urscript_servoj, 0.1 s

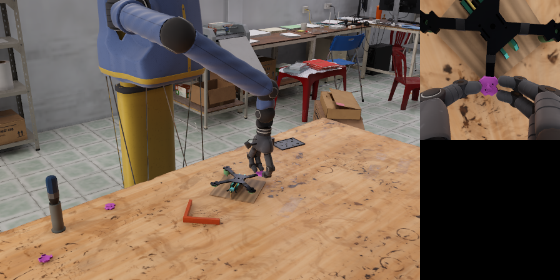R joints 91 15 -123 94 -58 -1 5, 728 -11 49, -1 -2 -100, -96 29 1, 28, tips 0 -27 159, 15 24 160, -15 23 160. Torso joints 805. Base. Camera 1869 -1276 893, -70 60 -38, 65 76 0
servoj([1.5955, 0.2561, -2.1543, 1.6417, -1.0096, -0.0229, 0.0940])
rq_move(207)
set_thumb([0.000, -0.027, 0.159])
set_index([0.015, 0.024, 0.160])
set_middle([-0.015, 0.023, 0.160])
set_torso([0.805])
set_base([0.000, 0.000, 0.0000])

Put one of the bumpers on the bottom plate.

servoj([1.5954, 0.2557, -2.1542, 1.6405, -1.0101, -0.0220, 0.0935])
rq_move(212)
set_thumb([0.000, -0.026, 0.159])
set_index([0.015, 0.023, 0.160])
set_middle([-0.015, 0.023, 0.161])
set_base([0.000, 0.000, 0.0001])
